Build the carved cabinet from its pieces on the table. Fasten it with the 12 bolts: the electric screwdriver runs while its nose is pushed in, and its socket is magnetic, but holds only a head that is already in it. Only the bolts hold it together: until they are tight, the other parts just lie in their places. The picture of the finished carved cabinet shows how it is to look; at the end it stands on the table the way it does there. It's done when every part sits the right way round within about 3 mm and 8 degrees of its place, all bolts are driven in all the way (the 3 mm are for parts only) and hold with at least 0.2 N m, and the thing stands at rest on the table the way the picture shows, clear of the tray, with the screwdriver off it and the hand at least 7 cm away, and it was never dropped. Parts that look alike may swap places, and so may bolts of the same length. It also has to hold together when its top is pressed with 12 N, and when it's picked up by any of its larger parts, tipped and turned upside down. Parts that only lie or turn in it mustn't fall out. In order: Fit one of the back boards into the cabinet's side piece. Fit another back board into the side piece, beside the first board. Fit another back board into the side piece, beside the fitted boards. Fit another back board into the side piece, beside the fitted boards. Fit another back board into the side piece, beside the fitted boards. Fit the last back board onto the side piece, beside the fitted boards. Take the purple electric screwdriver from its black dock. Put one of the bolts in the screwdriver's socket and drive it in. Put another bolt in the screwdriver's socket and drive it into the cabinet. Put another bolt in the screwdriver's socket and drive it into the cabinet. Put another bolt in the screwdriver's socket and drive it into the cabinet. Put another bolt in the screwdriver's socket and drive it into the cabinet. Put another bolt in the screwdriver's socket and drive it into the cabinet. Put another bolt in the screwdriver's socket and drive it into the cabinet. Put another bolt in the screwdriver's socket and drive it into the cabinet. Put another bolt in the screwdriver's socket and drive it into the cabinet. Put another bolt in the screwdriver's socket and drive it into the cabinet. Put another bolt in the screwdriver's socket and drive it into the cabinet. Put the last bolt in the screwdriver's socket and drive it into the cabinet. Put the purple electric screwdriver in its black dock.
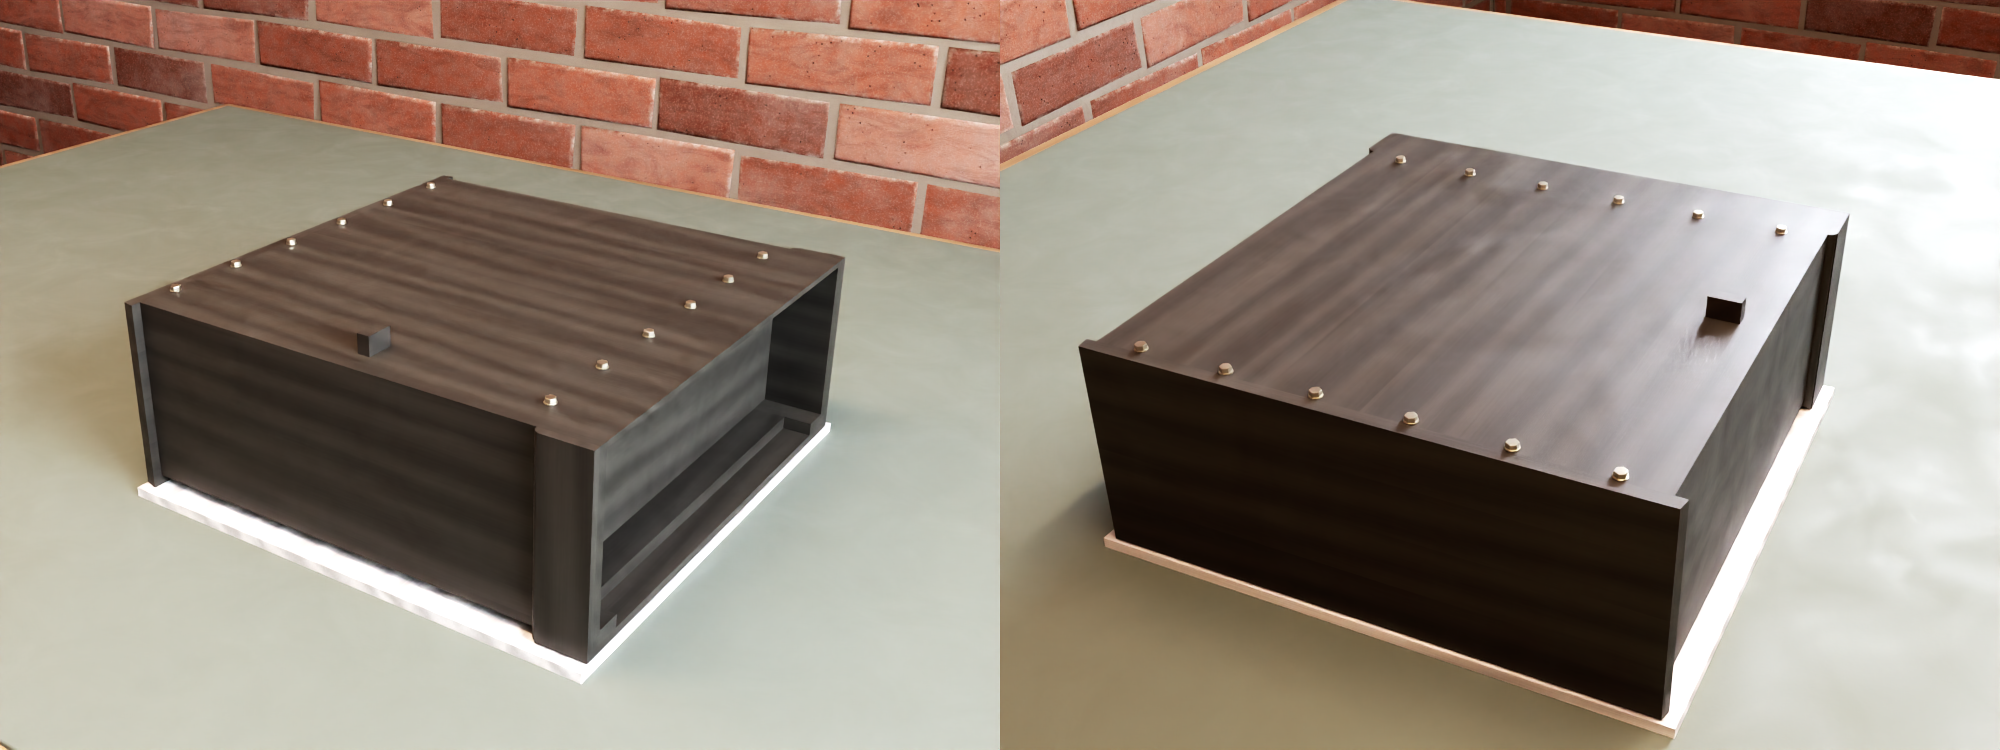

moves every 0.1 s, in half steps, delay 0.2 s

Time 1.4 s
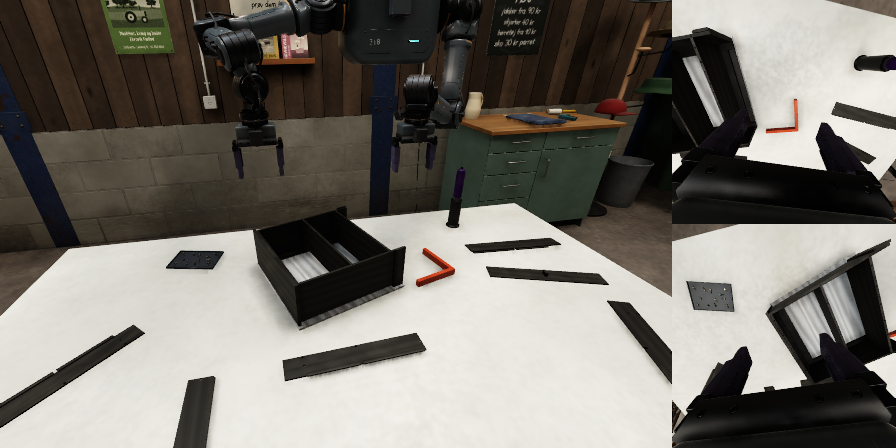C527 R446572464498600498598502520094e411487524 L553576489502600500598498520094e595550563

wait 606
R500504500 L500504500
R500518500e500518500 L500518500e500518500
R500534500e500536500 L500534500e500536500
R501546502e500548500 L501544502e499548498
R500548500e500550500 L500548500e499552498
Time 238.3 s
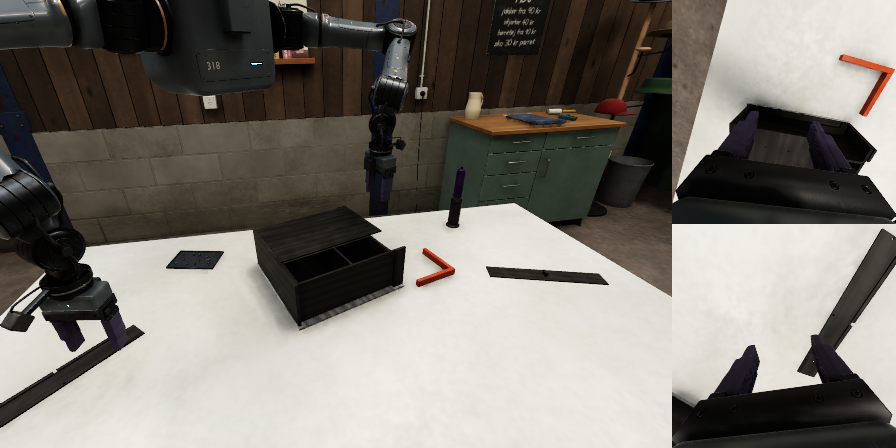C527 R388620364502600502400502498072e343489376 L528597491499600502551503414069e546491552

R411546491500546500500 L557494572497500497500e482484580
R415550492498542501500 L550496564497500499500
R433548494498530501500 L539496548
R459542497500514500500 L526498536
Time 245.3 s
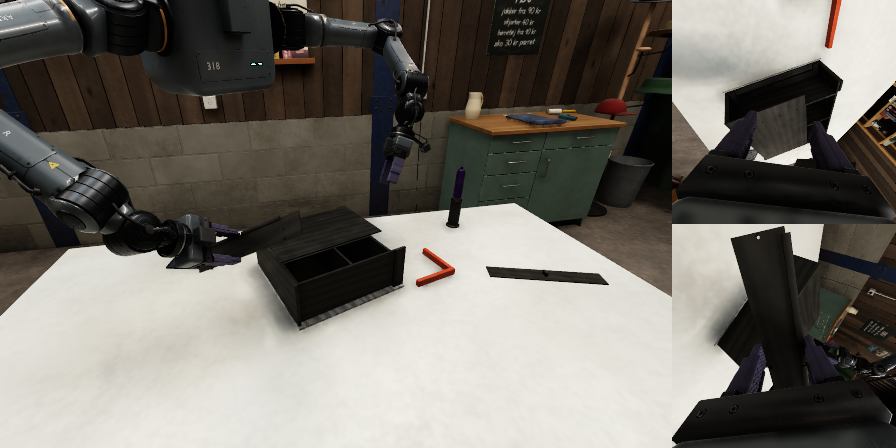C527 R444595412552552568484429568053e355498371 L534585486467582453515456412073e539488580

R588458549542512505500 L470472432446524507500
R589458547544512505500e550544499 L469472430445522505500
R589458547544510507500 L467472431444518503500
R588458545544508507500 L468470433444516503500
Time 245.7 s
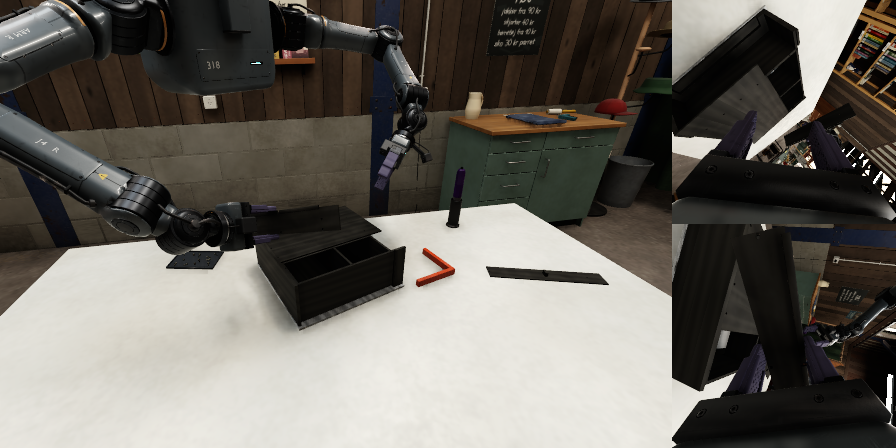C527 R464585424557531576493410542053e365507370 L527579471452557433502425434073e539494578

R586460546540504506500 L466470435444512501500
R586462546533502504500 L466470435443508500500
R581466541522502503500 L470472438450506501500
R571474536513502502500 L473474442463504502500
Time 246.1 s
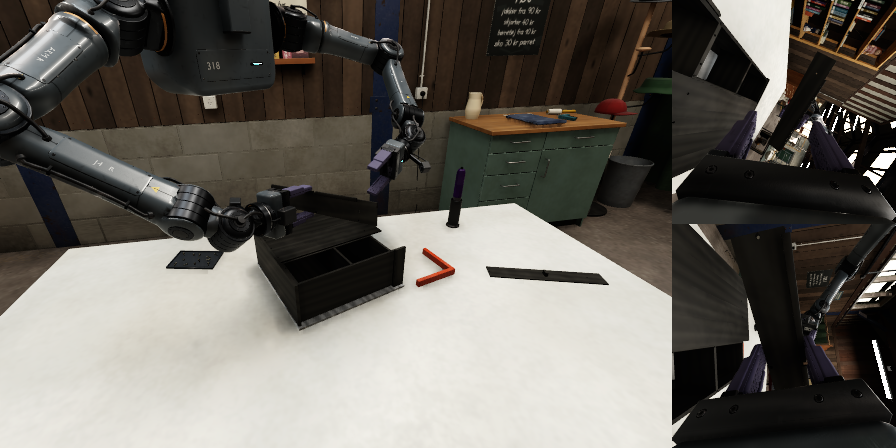C527 R484576435560509580499401511053e377519372 L519572456442525422497404472073e540503572

R553480527507502502500e540516508 L478482450477500499500
R533486519 L486490464489500499500
R518492509 L492494482
R505498503502500499500
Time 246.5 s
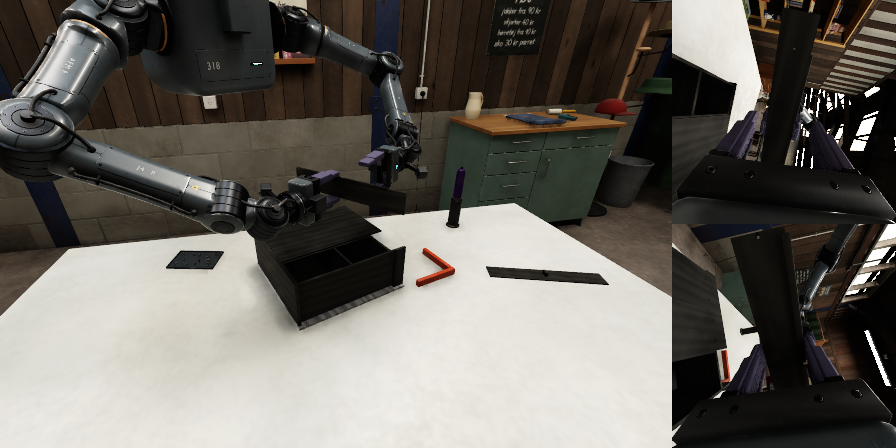C527 R498570443560502580501400502053e388526375 L514567444440506420496400496073e539513564

hold
hold
hold
hold
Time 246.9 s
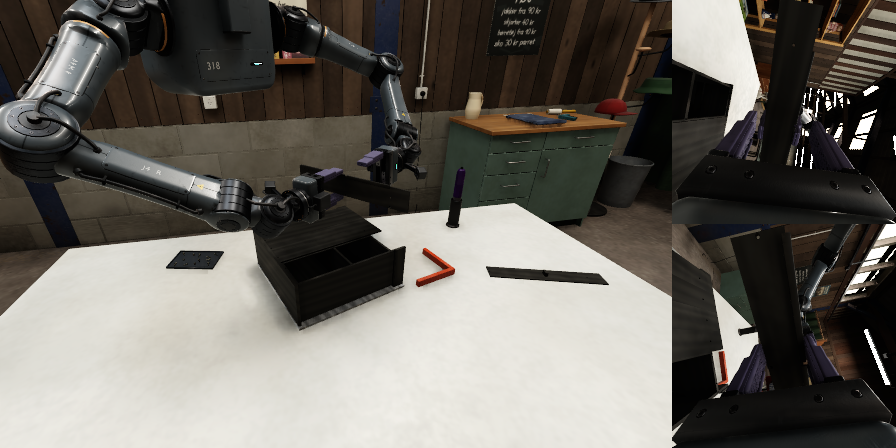C527 R499570443560501580501400501053e390527376 L513567443440505420496400497073e539514562

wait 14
L499500498
L492502488
L484504478e502506480
L480504471498498501500
L479504469
L482504476
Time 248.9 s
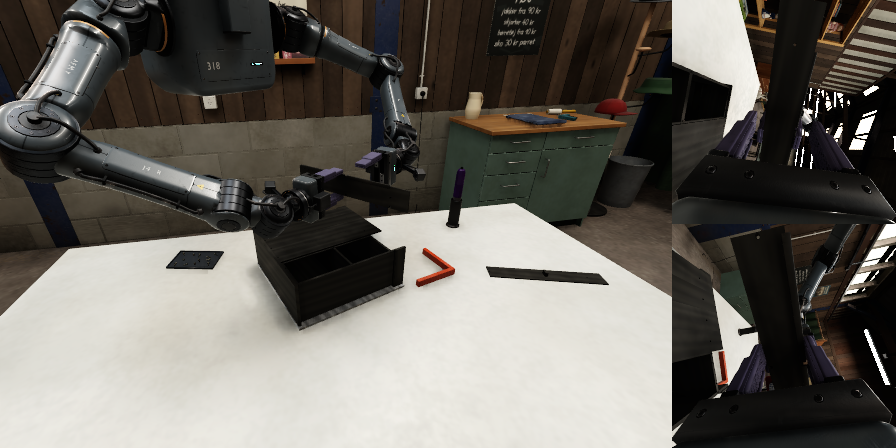C527 R499570443560501580501400501053e390527376 L512567441440505420496400496073e539515560

L489502485
L496500493
hold
hold
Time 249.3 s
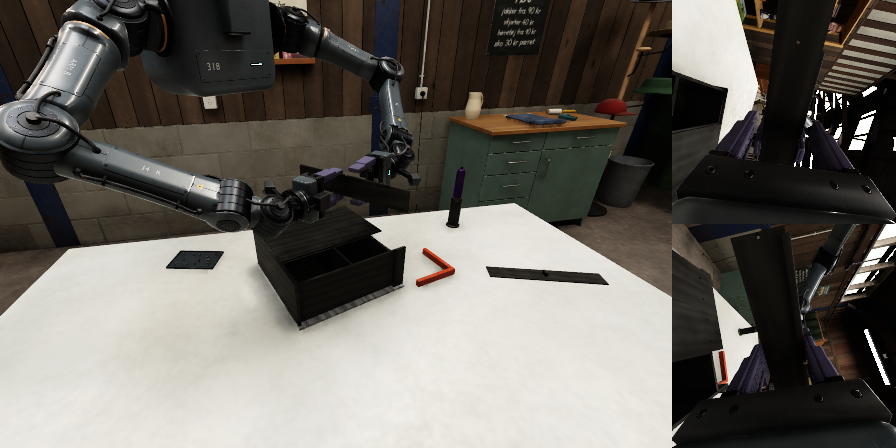C527 R499570443560502580501400501053e390527375 L508568435441504419497400497073e538517556

L500500500501500502500
hold
hold
L500500500500500500470
hold
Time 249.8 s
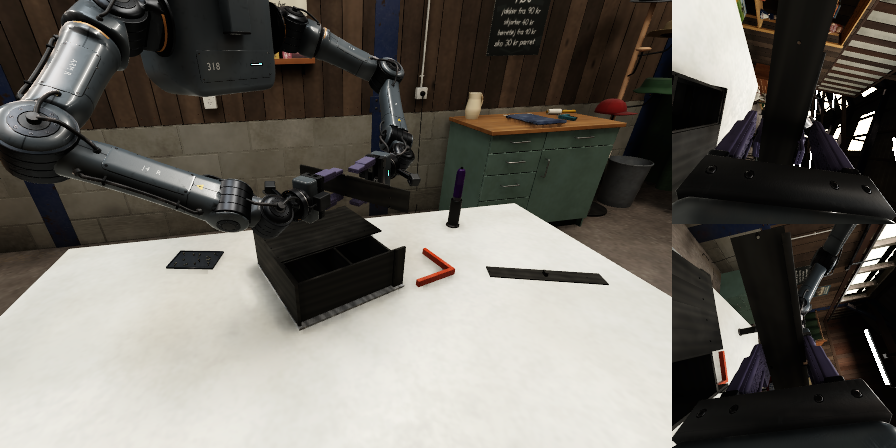C527 R499570443560502580501400501053e390527375 L508568435441504419497400497073e538518556

hold
hold
hold
hold
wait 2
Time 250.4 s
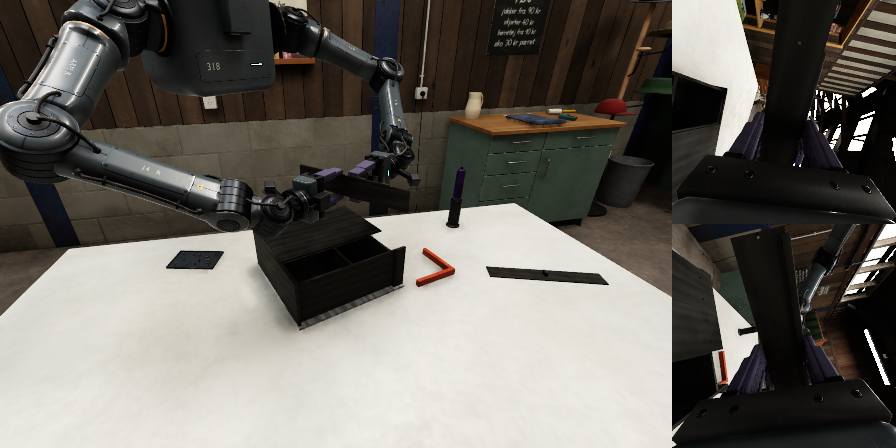C527 R499570443560502580501400501053e390527375 L508568435441504419497400497054e538518556

hold
hold
hold
hold
R500500500500500500515
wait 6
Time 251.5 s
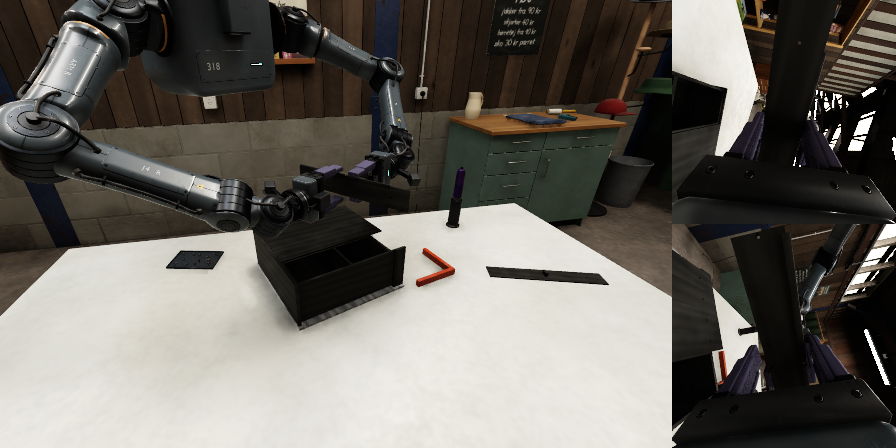C527 R499570443560502580501400501068e390527375 L508568435441504419497400497053e538518556

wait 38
R499500498 L498502501502500499500
R489500485 L496514499510500499500
R476500466498500501500 L494526500519500500500
R460504448494500502500 L491530499530500501500
R452508436492500507500 L493530498540498502500
R447516427476500518500e458436474 L496532499549496501500e516460478
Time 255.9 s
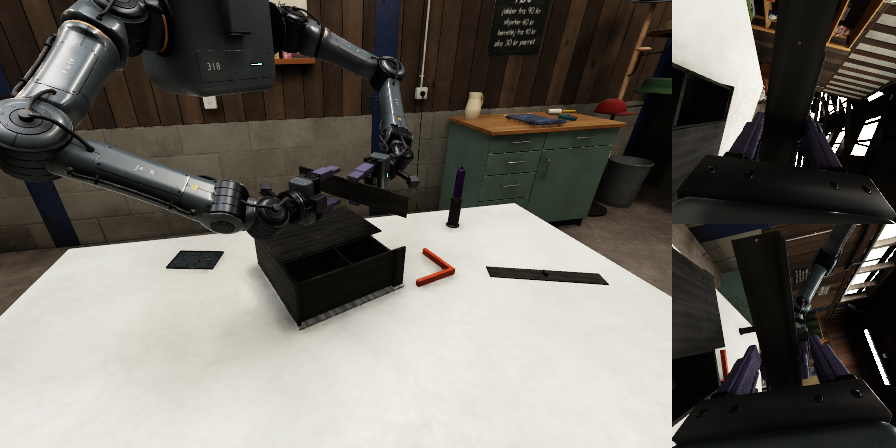C527 R497570440560502580501400502068e387525375 L507571435441510420497401489053e539517555

R444524424461500529500 L494532502550496499500
R443530422454500534500 L496532501550492499500
R442536426453498536500 L495532504552490498500
R443540428451498537500 L495532504551488496500
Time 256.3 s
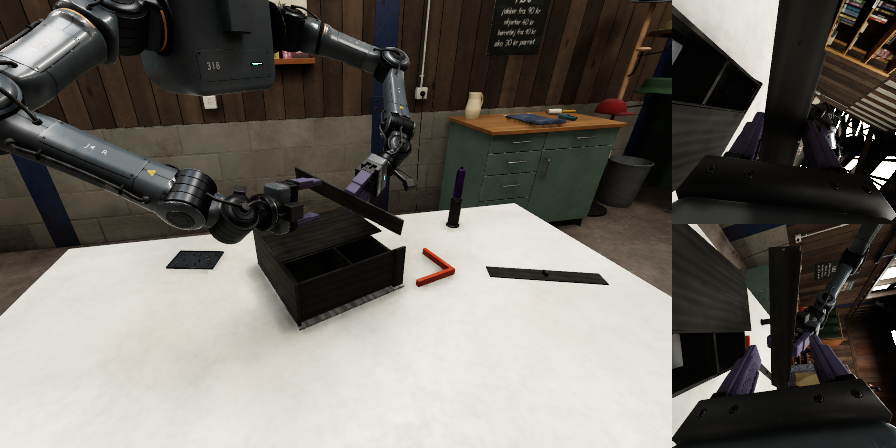C527 R487572426560519578511402515068e377512369 L506577435442533425499408460053e542509551

R444540424449500538500 L497530503551486494500
R441538422451500537500e499458492 L496530506549484495500
R441536422451498537500 L498530507548482493500
R441536420449498538500 L499530504548480491500
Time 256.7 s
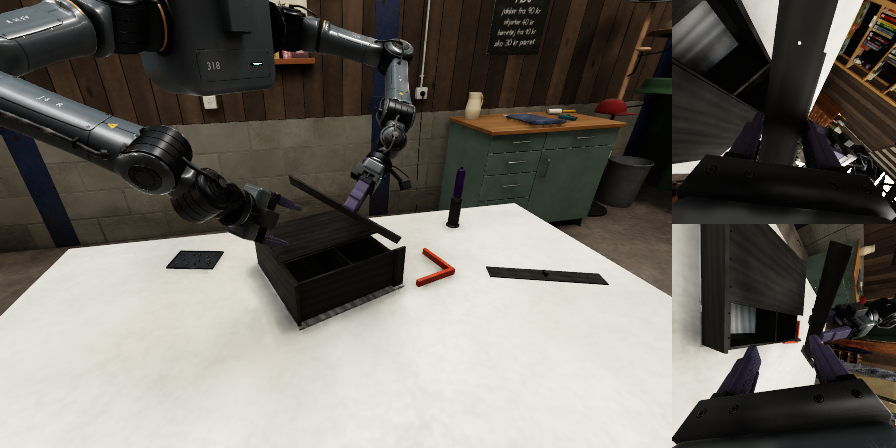C527 R472582406547565560539424552068e372500366 L505585435450564441504434425053e543504542

R439534421450500539500 L499530504547478489500
R438532419452500539500 L498528507544478486500
R440530419453500536500e535488493 L498528507543476484500e480484418
R446526425459500530500 L500526506543474484500
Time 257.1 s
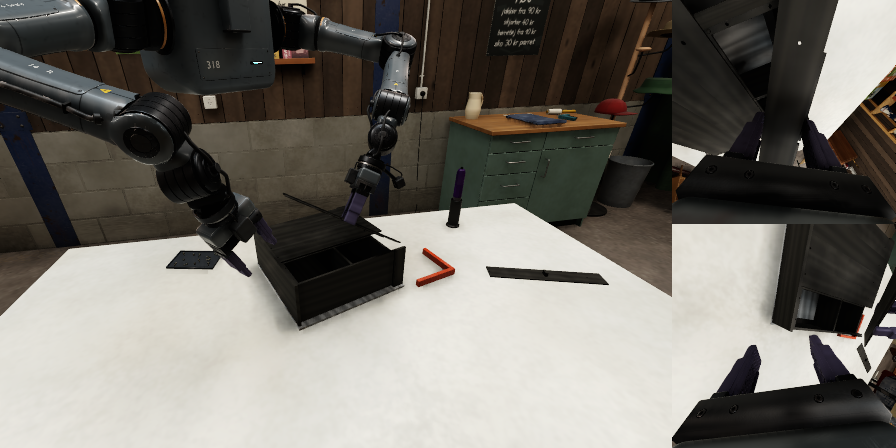C527 R458589388524592530555461574068e374494365 L504592436462584462514464408053e542500528

R454520435469500523500 L498524507543474482500
R464516453482500514500 L498524507539474479500
R477512469 L498526507537474478500
R489506485 L500528506535476478500
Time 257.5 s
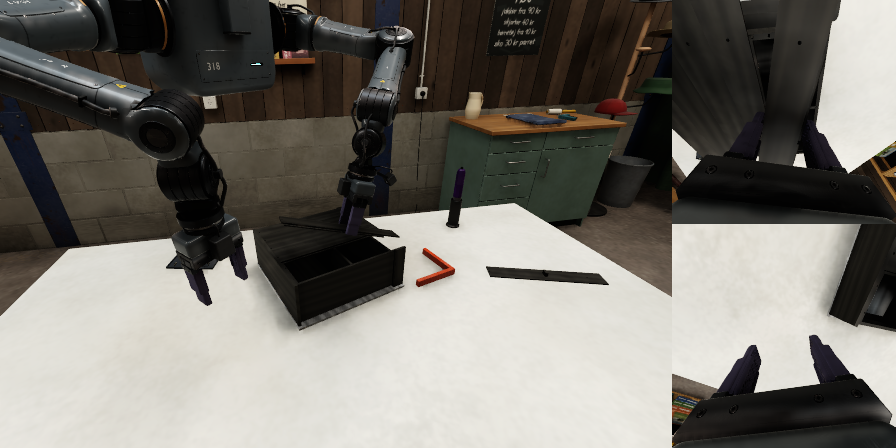C527 R445595371503600501560497580068e379493364 L504599438479597486530493405053e536498510

L499528504529478480500
L499524503517486486500
L499522503506496494500
L501518502
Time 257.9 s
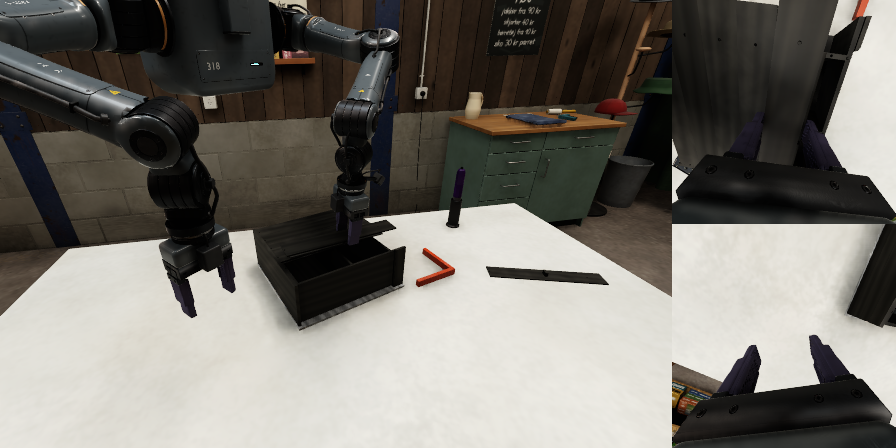C527 R442596367500600498560501580068e378493364 L504605439495599510548511413053e525500493

L500514500500500500500
L500510500
L500508500
L500506500
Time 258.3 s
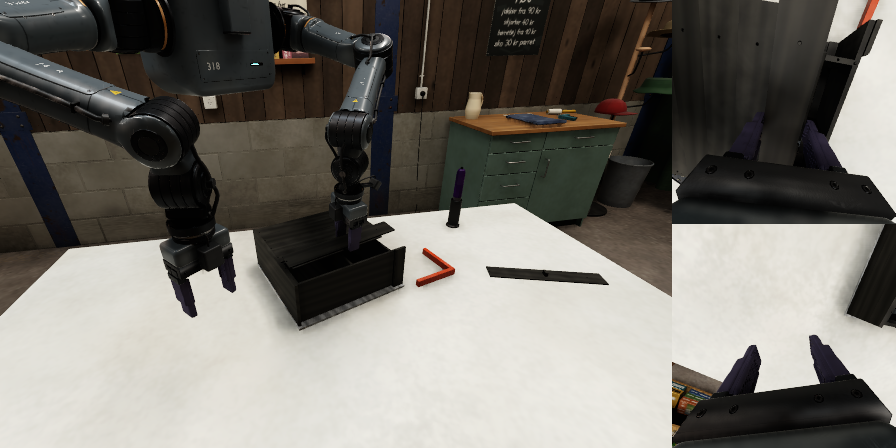C527 R442596367500600498560501580068e378493364 L504609439498599513550512414053e522503490

L500506500
hold
hold
hold
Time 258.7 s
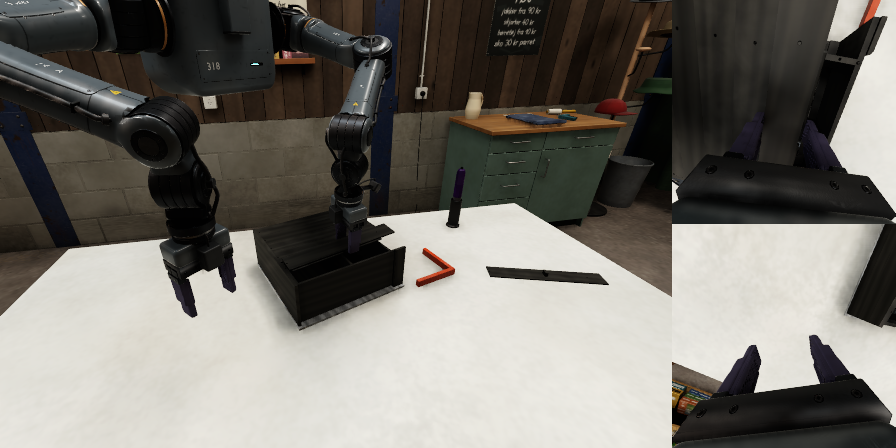C527 R442596367500600498560501580068e378493364 L504610439498599513550512414053e521504490

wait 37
L499500498
L499504498
hold
L498504501
L499504498
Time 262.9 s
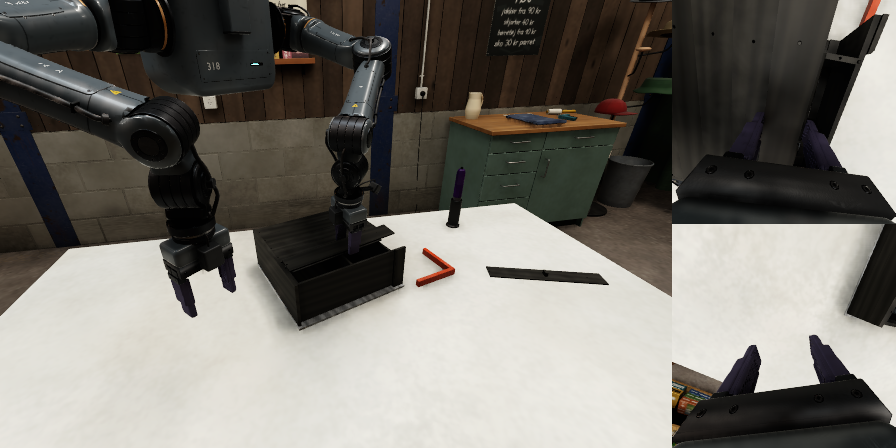C527 R442596367500600498560501580068e378493364 L504611439498599513550512414053e521504490

L499504498
L497502499
L497500499
L495500497
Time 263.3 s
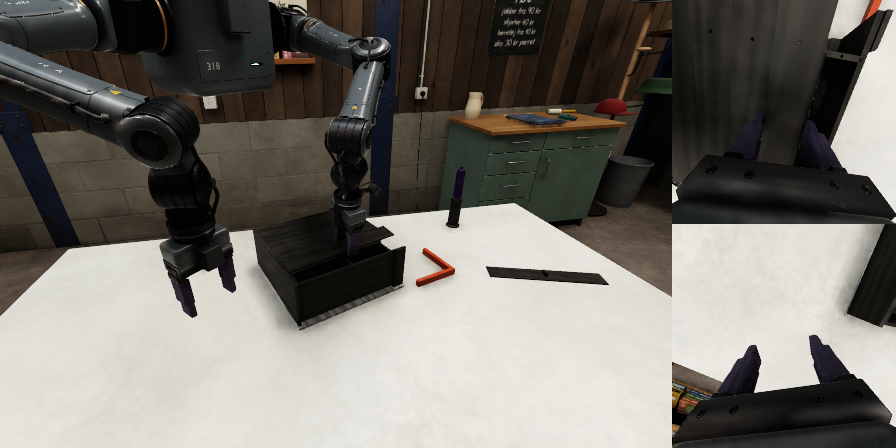C527 R442596367500600498560501580068e378493364 L504612439498599513550512414053e520505490

hold
L495502497
L495506497499500503500
L497506497
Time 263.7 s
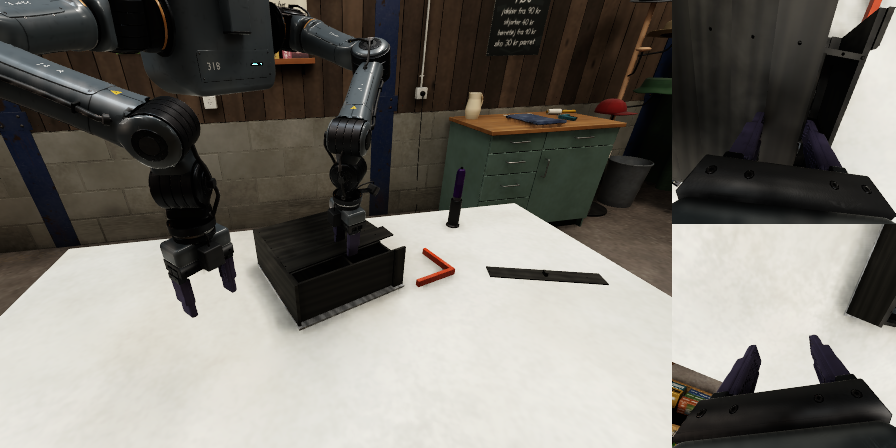C527 R442596367500600498560501580068e378493364 L503612439498599513550512414053e520505490

L497506497499500503500
R499500498 L497506499499500503500
hold
L498502501499500503500
